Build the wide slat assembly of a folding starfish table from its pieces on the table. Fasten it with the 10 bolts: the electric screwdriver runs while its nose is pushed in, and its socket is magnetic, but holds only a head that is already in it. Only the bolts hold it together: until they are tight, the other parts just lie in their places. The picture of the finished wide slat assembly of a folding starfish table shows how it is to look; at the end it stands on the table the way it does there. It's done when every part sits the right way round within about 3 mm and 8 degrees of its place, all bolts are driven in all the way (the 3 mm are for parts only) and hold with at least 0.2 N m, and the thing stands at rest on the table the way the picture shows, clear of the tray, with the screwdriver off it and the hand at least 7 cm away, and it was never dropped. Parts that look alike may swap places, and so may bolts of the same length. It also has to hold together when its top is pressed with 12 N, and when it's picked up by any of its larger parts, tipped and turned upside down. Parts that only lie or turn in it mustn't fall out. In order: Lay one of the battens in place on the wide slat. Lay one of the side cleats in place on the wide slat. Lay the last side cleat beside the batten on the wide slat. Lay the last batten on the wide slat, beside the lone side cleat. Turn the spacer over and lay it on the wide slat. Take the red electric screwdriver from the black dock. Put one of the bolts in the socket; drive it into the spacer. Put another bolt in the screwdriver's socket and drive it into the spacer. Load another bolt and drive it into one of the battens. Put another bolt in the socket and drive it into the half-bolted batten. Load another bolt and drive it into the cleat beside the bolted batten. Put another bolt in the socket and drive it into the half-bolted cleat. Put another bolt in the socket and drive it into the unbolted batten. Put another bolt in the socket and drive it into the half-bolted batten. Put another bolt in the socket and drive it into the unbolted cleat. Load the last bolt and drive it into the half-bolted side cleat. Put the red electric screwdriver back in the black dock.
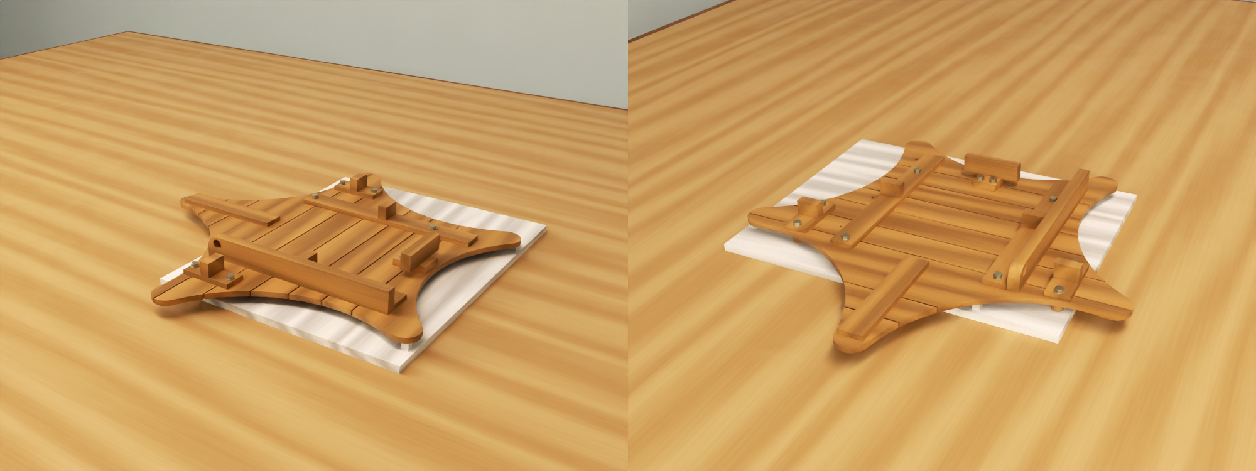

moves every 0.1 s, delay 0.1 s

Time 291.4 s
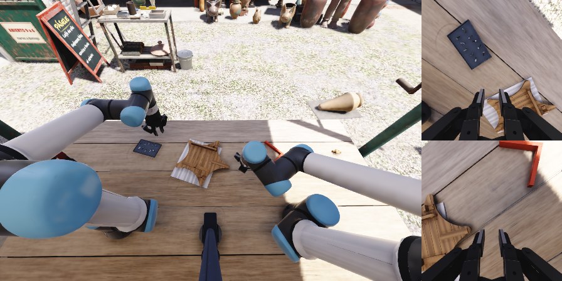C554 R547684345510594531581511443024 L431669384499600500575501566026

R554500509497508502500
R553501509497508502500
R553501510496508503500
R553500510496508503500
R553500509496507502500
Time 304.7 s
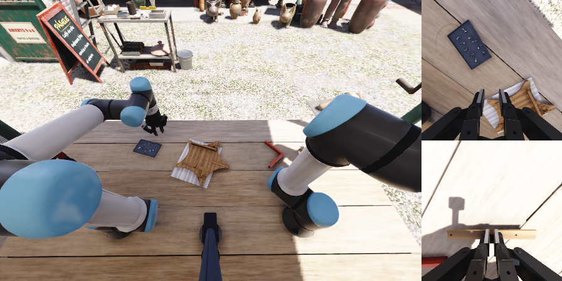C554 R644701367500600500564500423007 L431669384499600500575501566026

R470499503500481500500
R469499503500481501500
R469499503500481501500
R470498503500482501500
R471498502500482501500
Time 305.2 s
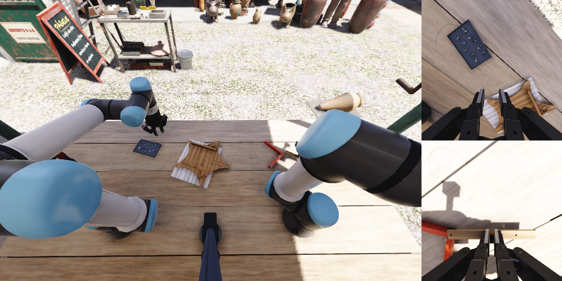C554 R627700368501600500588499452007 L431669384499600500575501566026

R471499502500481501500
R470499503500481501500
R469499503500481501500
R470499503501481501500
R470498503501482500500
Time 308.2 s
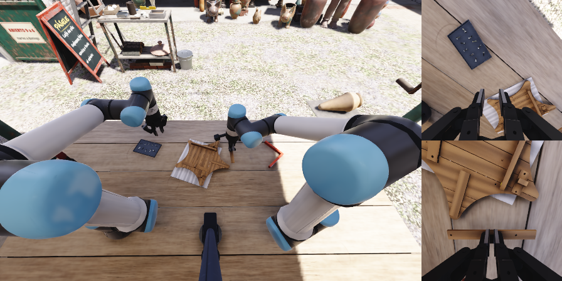C554 R525696376501600500487500599007 L431669384499600500575501566026

R471498503500482501500
R470499502500481501500
R470499502500481501500
R470498503500481501500
R470499503500481501500
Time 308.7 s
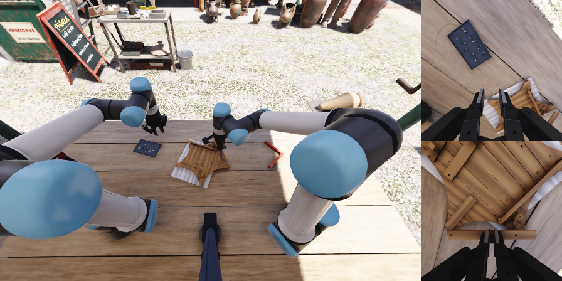C554 R509695378500600500453500588007 L431669384499600500575501566026

R470499503500482501500
R471499503500482502500
R472500503500481502500
R476502503501481501500
R480505503501481501500
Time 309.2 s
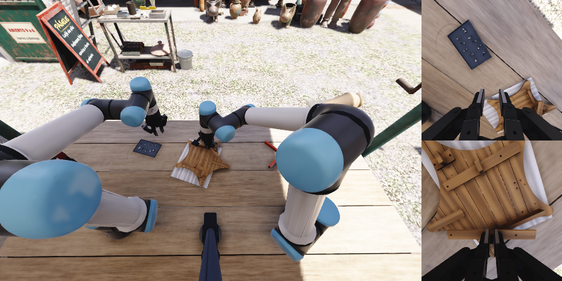C554 R494695379499600499427499569007 L431669384499600500575501566026

R488509503500482502500
R494512503500483502500
R498513504500485501500
R500511503500488501500
R501508502500492502500
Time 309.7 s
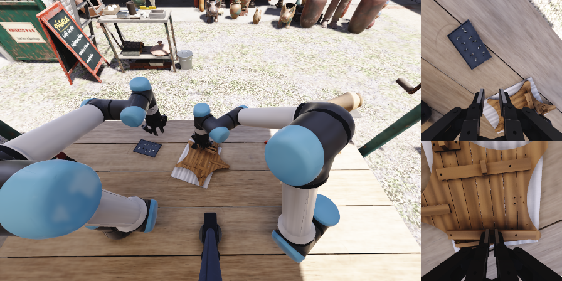C554 R488700381497600499408498538007 L431669384499600500575501566026

R501505501500495501500
hold
R500500500
hold
hold
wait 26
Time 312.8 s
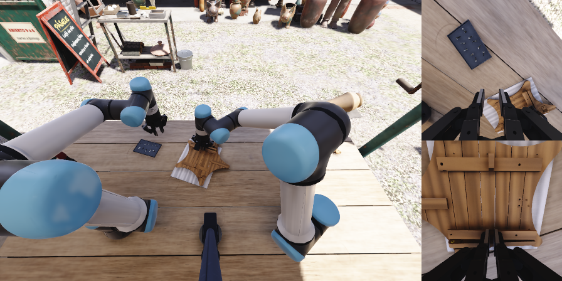C554 R488702381496600499406496533007 L431669384499600500575501566026

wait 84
R500501500501500500500
R500503502502500498500
R500504503502500497500
R500503502
R500503500
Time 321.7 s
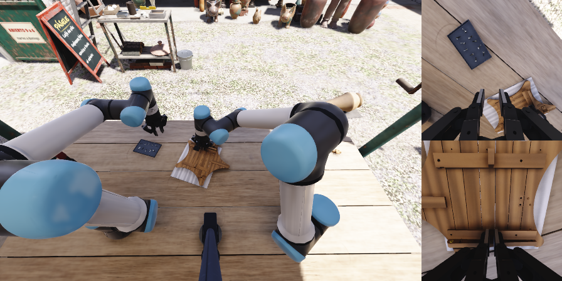C554 R488703382498600501406498533007 L431669384499600500575501566026

R500504500
R500504500
R500503500
R500503500500500500500
hold
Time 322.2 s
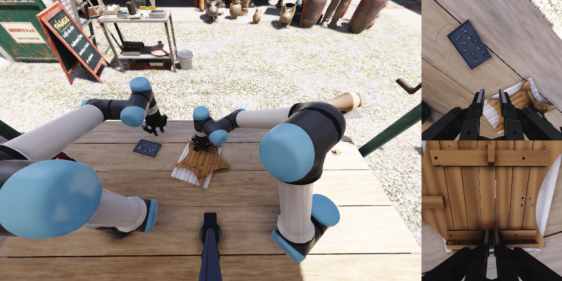C554 R488704382499600501405498533007 L431669384499600500575501566026

R500502500
R500503500
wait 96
R500501500
hold
hold
R500501500500500500515
R500501500500500500513
hold
hold
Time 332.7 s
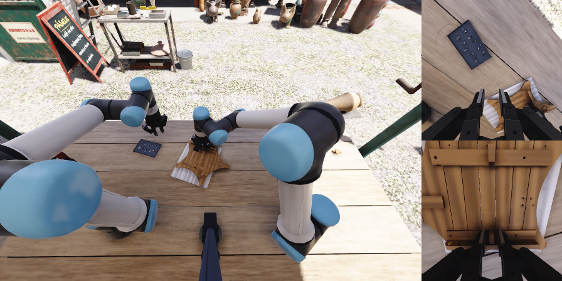C554 R488705382499600501405499532020 L431669384499600500575501566026

R500498500
R500494500
R500488500
R501482500
R506478500500501500504
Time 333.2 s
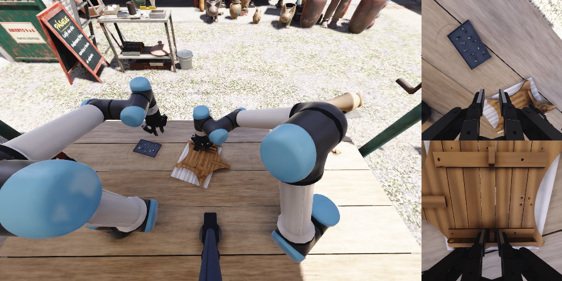C554 R488702382499600501405498532020 L431669384499600500575501566026

R515477500500503500500
R526482499500506500500
R537488500500508500500
R545495500499509500500
R551498500499510500500
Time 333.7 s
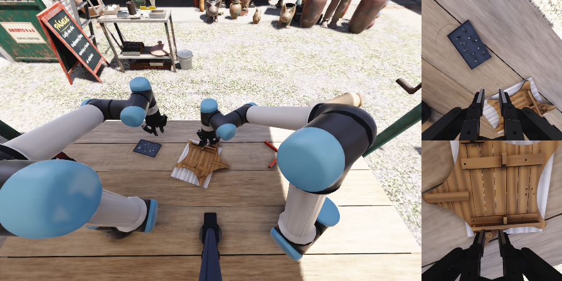C554 R499692382498600501408498540024 L431669384499600500575501566026

R553500499500511499500
R554501499500511499504
R554501499500511499500
R554500500500511499500
R554500500499511499500
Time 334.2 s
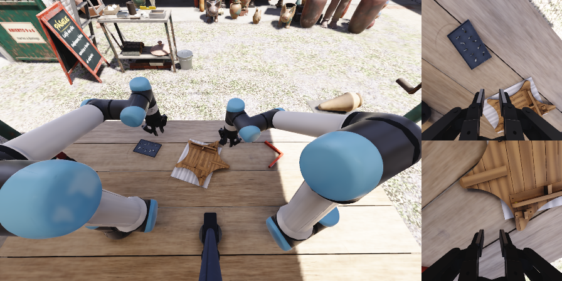C554 R528692382498600501418497558028 L431669384499600500575501566026

R555501499499511499500
R554501499500511499500
R555501499500511499500
R554500500500511499503
R555500500500511499500
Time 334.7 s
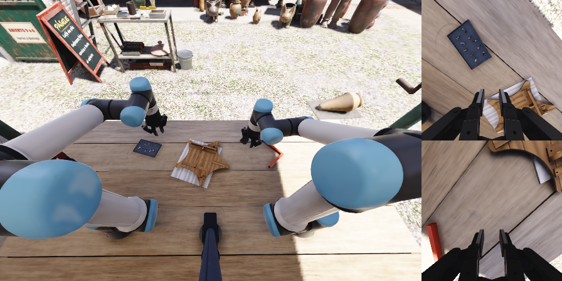C554 R558692382498600501432497573028 L431669384499600500575501566026

R554501499499511499504
R554501499499511499500
R554500500500511499500
R554500500500511499500
R554501500499511498503
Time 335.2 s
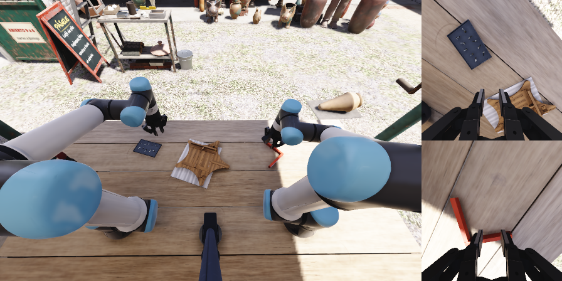C554 R588692382498600502449497586032 L431669384499600500575501566026

R555501500499511498500
R556500500500511499500
R555500500500511499500
R554500500500511499503
R555500500500511499500
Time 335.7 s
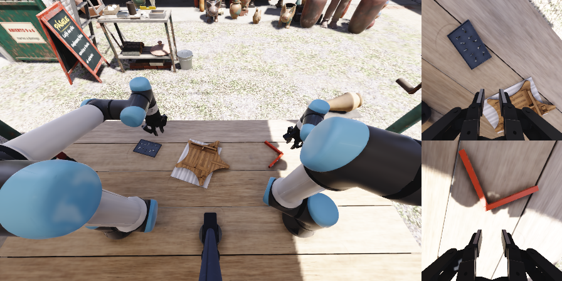C554 R617693381498600502468498595035 L431669384499600500575501566026

R555501500500511499500
R555501500500511499500
R555500500500511499503
R555500499499511499500
R554501500499511499500
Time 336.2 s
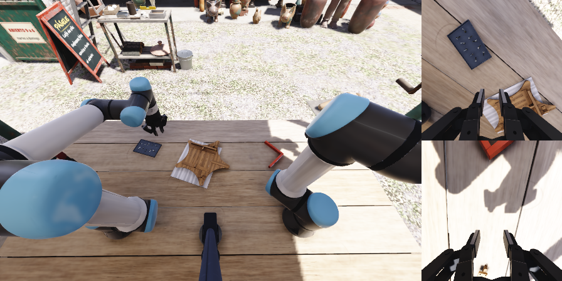C554 R647693381498600502488498599040 L431669384499600500575501566026

R555501500500511499500
R555501500500511499503
R554501499500511499500
R550500499500510499500
R544500500500508499500
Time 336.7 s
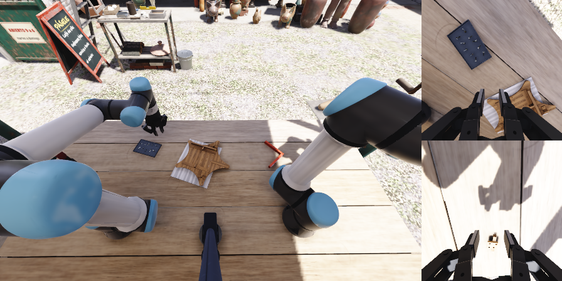C554 R677693381499600501509499600044 L431669384499600500575501566026

R534500500500506499500
R522500500500505499500
R512500501
R505501500
hold
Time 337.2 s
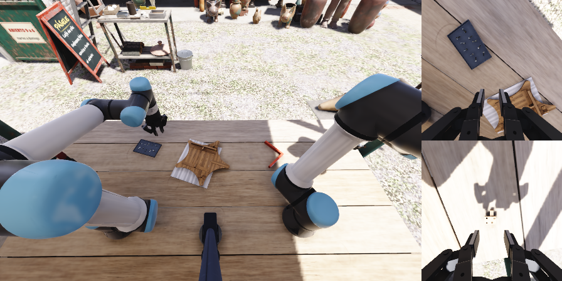C554 R693693381500600501520499598044 L431669384499600500575501566026

hold
hold
hold
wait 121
R499503500
R498509500
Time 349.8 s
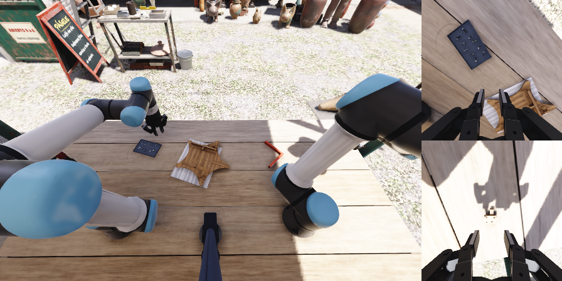C554 R693693381500600502520499598044 L431669384499600500575501566026

R497517499
R495523499500501499500
R496523499
R498519500
R500513500
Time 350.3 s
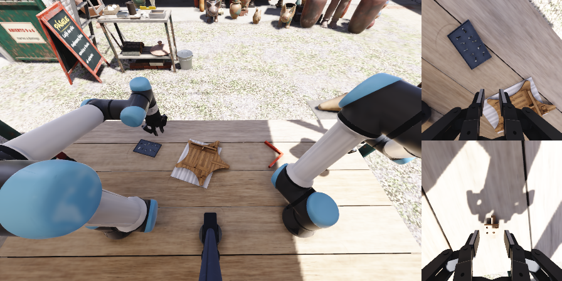C554 R691703381501600501521499598044 L431669384499600500575501566026

R500509500
R500504500
R500501500501500500460
R500500500501500500460
R500500500500500500460
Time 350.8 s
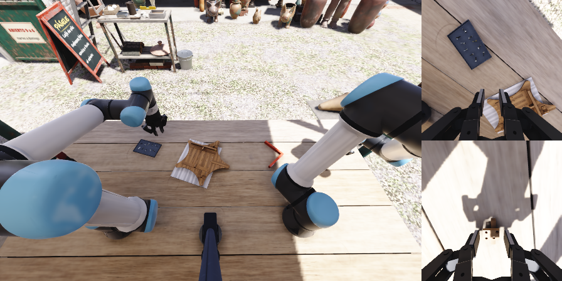C554 R692707381501600502521498598033 L431669384499600500575501566026

R500501500500500500490
R500500500500500500490
R500500500500500500490
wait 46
R500499500
R500497500 L502499500501498499500
R499493500 L504499500502496498500
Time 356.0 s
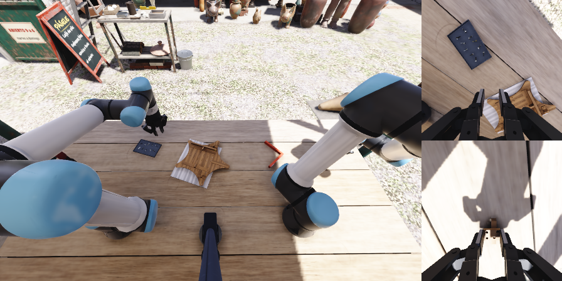C554 R691706381501600502521498598028 L431669384499600500575500566026

R496488500499499501500 L507498500504493497500
R490484501498498502500 L510498499505491495500
R480482502496498503500 L513497499507488493500
R469482504494497505500 L514497500507486492500
R459484505492496507500 L515496500507486491500
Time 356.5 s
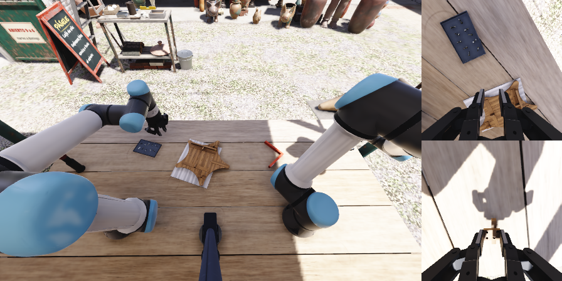C554 R683698381496600497517504598028 L437668384508599512559486579026

R451487506491495508500 L515496499507486490500
R448488506491494509500 L515496499507486490500
R447488506491494510500 L515496499507486489503
R447488506491494511500 L515496499506486489503
R447488506491494511500 L515496500505487488495
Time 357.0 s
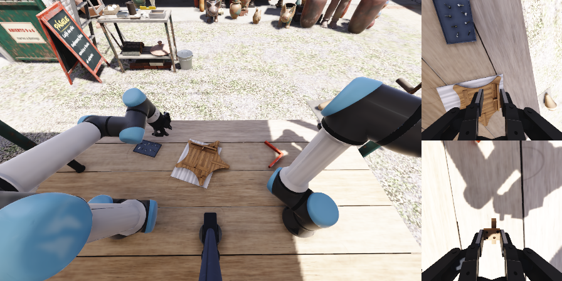C554 R655691384483596480505522598028 L446665384521594528532467589029

R447487507491495511500 L515496500505487488500
R447488507491495511500 L515496499505487488500
R446488506491495511500 L515496499505487487500
R447488506492495511500 L515497500504488486500
R447488507492496512500 L515497500504489486500
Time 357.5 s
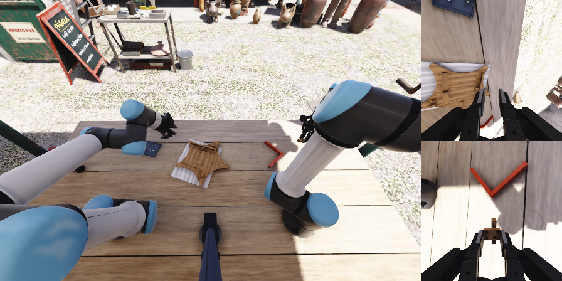C554 R629685387470588464491535593028 L453663384532585541503456590024

R446488507492496512500 L515496499503489486500
R447488506492496512500 L515496499503489486500
R447487506492496512500 L515496500503489485500
R447487507493496512500 L515496499503489484500
R447488507493496513500 L515496499502490484503
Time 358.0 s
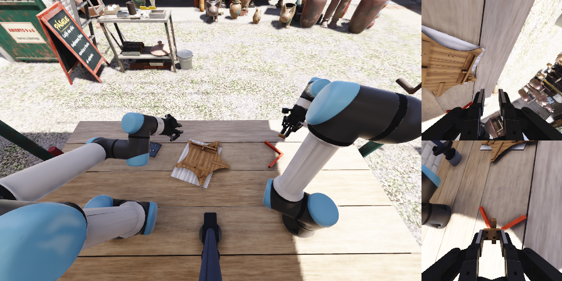C554 R600678390458575449475545586028 L461661383543573554472454584024

R448488507492497513500 L515497500502491484503
R447488507492497513500 L515497500502491484495
R446488507493497513500 L515496499501492484500
R447488507493498513500 L515496500501492483500
R447488507493498513500 L515496500501492483500
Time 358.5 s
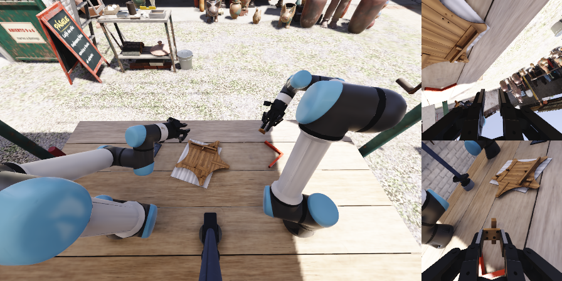C554 R571671393448557437459548577028 L470659383551557564445464575024

R447488507493498513500 L515497500501493483500
R447488507493498514500 L515496500501494482500
R447488507493498514500 L515496500501495482503
R447488508493499513500 L515496500501495482500
R447487508493499513500 L514496500501495481496
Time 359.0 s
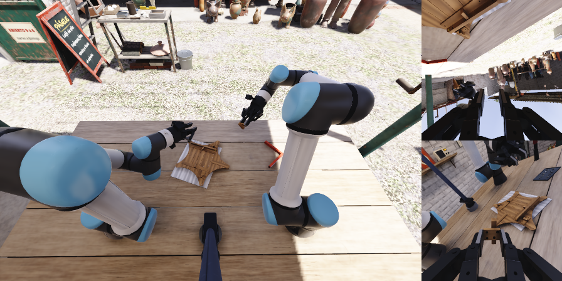C554 R539663397440534428443545569028 L479656383558537573426487566027

R447487507493499514500 L513497502500496481500
R447488507493500514500 L512498504500497482500
R447489508492500514500 L510498505500497481500
R450489507493500513500 L508499506500498481500
R458491506494500511500 L507500508501499482500
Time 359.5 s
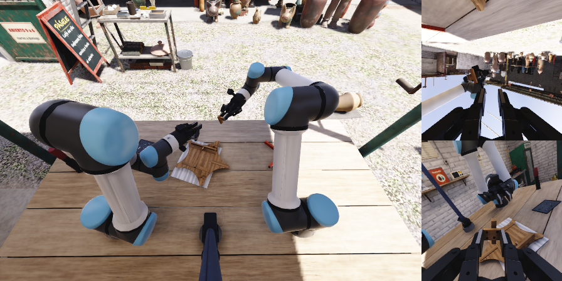C554 R511656400437512423432539562028 L484654384562517577421515560022

R466493505495501509500 L506500508501499483500
R478496504496501507500 L505500507500499485500
R486498503 L504500506500500488500
L503500504501500492500
L501500502500500495500
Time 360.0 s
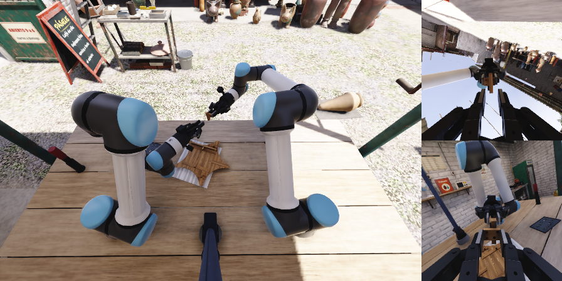C554 R500653402436502423428535560028 L487654387563502578426533559022

R500500500
L500500501
hold
hold
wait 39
L502500503
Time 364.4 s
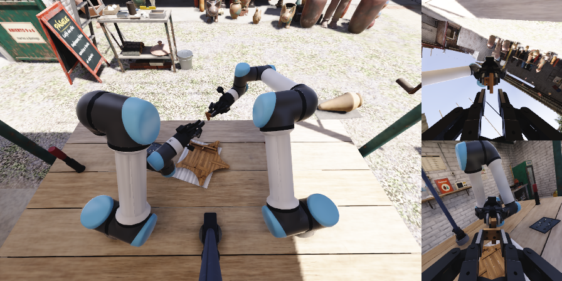C554 R500653402436502423429535561028 L487654388563500578427535559022

L505499506
L508499510
L510499513
L511499513500501500500
L511499512
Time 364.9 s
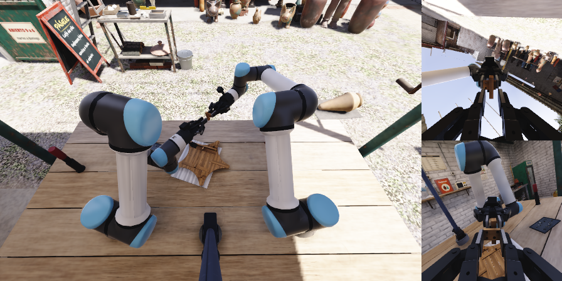C554 R500653402436502423429535561028 L491654393563500577427535559022

L508500510
L506500507
L504499504
L502499503
hold
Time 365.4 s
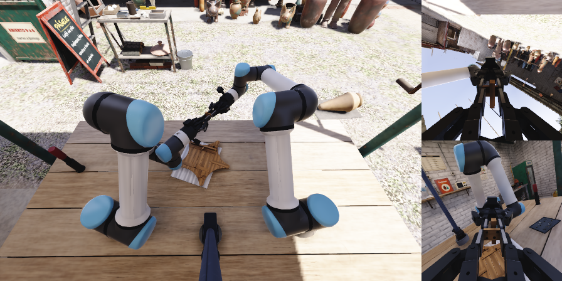C554 R500653402436502423429535561028 L495653397564500577428535560022

L500501500500500500478
hold
hold
hold
hold
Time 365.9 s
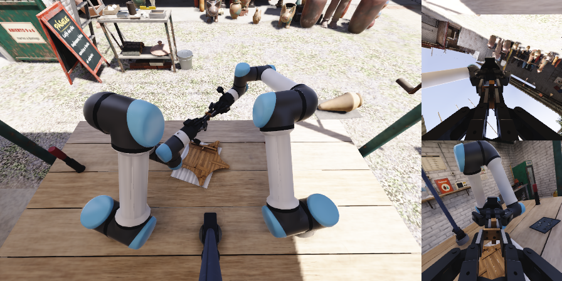C554 R500653402436502423429535561028 L495654397564500577428535560007

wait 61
R500500500500500500515
hold
hold
hold
hold
R502500502
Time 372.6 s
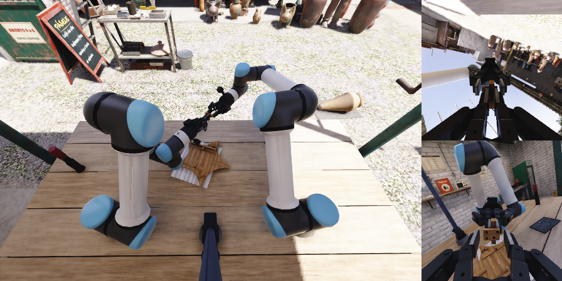C554 R500653402436502423429535561043 L495654397564500577428535560007

R504500505
R508500510
R513500515
R517500518499500499500 L499501499499500501500
R518499518499500497500 L498503498498500502500
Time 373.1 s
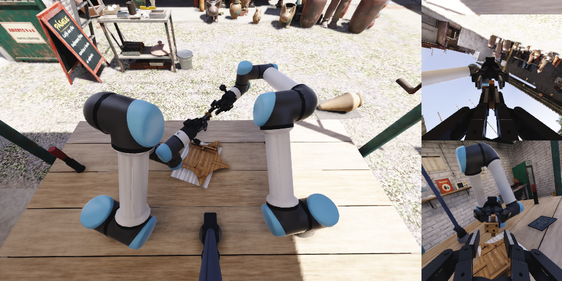C554 R504653407436502423429535561043 L495654397564500577428535560007

R517498513498500493500 L496508497495500504500
R515496506498501490504 L493512495492500507500
R512495499498501486500 L490517492489500510500
R511495495497501483500 L488519490486500511500
R510494492497502482500 L487521488485500512500
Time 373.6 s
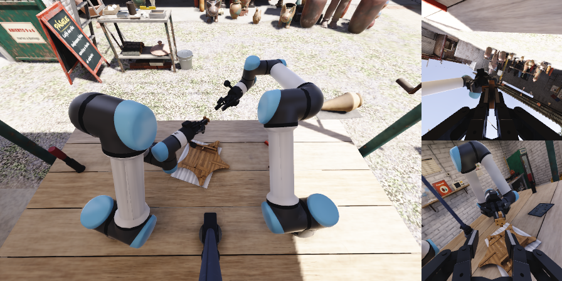C554 R513652411436511424437550560047 L491660394563518576424534555007

R509494491498503482500 L486522488484499513500
R509494491498503482500 L486522488484499513500
R509494491498504482500 L486522488484500513500
R509494492498504482503 L486521488484500513500
R510494492498505481503 L486521488484500514500
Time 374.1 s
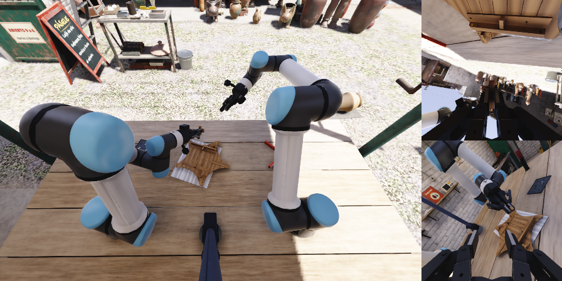C554 R518649406438528427462571559047 L483672387555551566416530546007

R510495492498505482497 L486521488485499514500
R509494491498506483500 L486520487485499513500
R509494491498507482500 L486521487484500513500
R510494491498507482500 L486521488484500513500
R510494492499507483500 L486521488485499513500
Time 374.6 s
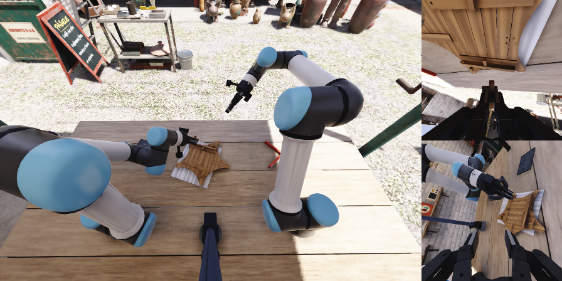C554 R523645402442544432495582558046 L476684381539579547410522538007

R509494492499507483500 L486520488485499513500
R509494492499508483500 L488520489485500513500
R510494491499509484506 L490519491485500513500
R510494491499510484500 L493518493485500513500
R509495491499510484503 L495517495485500512500
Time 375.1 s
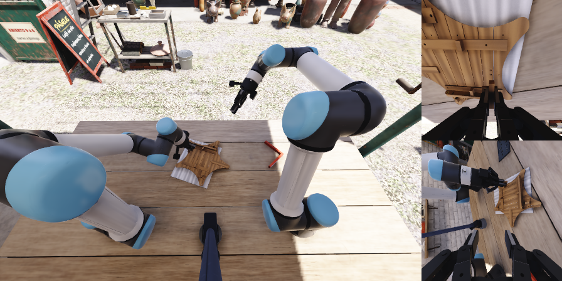C554 R529642397449561440532579552052 L469696375516597520406509533007

R509494492500510484500 L497515497487499511500
R510494492500510485500 L499512499489499510500
R510494492500511485500 L500509500492500507500
R510494491500512485500 L500506499494500504500
R509494491501512486500 L499503499497500502500
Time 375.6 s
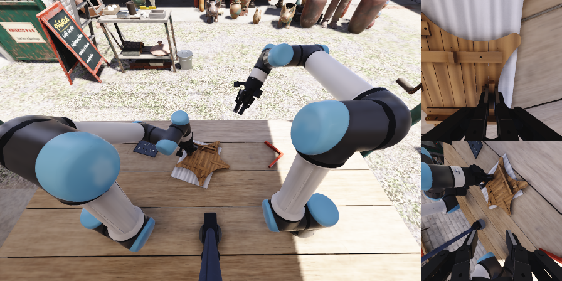C554 R534639393456573448560567543050 L468702374501600502405500532007

R509494492501512486500
R510494492501512486505
R510494492501512487500
R510494492502513487500
R510494492502514487500
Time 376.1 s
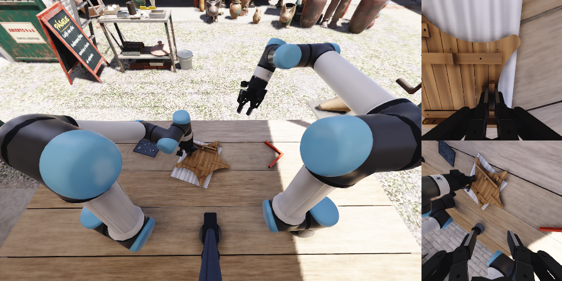C554 R540636388465584458584548526055 L468702374500600500405500532007

R510494491502514488500
R510494492503514488500
R509494492503514489503
R509494492503514489503
R510494492504515489495
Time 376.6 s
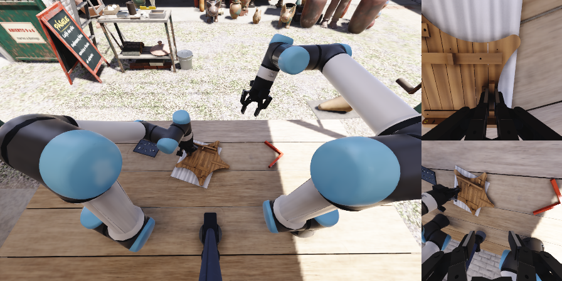C554 R545633384475592471596527503058 L468702374500600500405500532007

R510494492504515490497
R510494492504515490500
R510494492505515490500
R510493491505515491500
R510493491505516492500
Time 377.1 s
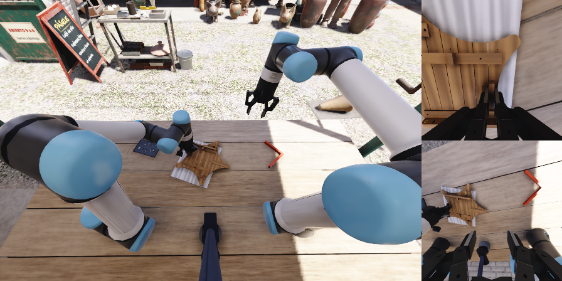C554 R551629379487598485596509473055 L468702374500600501405500532007

R509493492506516492500
R509494493506515492504
R509495493505514493500
R508496494505512495497
R505496495504508496500
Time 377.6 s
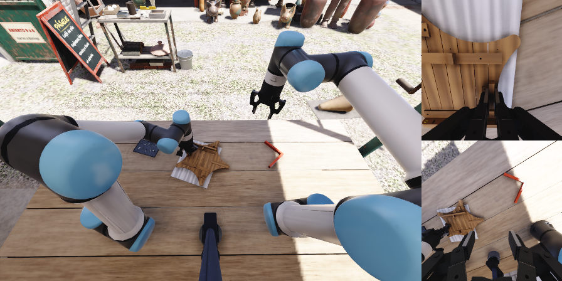C554 R556627375497600496586501450059 L468702374500600501405500532007

R503497497502505497500
R502499499501503499500
hold
hold
hold
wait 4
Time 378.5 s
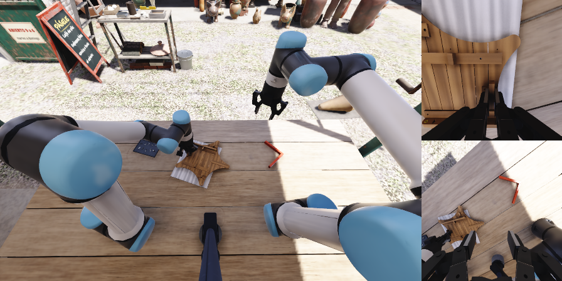C554 R557626374499600500583501444056 L468702374500600501405500532007

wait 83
L500501500
L500503501499501500500
L500505501
L500505500
L500504499
L500504500
